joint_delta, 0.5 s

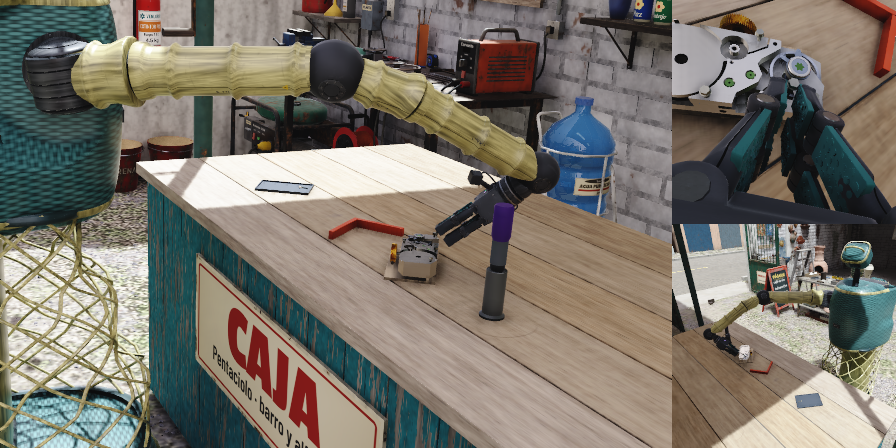R joints 100 28 28 44 -11 -103 30, 843 -392 71, -58 47 -67, 61 79 3, 8. Torso joints 586. Base. Camera -16 -1999 643, 33 89 -30, 94 -33 6

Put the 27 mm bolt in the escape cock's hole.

R497499499500499505498492 B500500500
